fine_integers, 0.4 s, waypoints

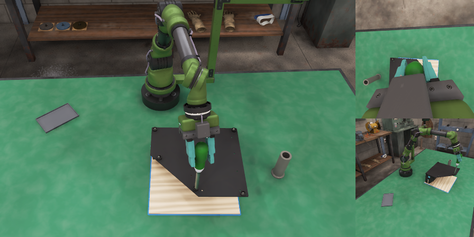R 556 88 306, 48 8 -87, 16 -99 0, 40. Camera 1041 -29 1005, -67 7 -74, 8 100 3
55553,8754,30623,-29919,-2345,-7802,4039

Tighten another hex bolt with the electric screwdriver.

55014,8859,30466,-29917,-2348,-7803,3042
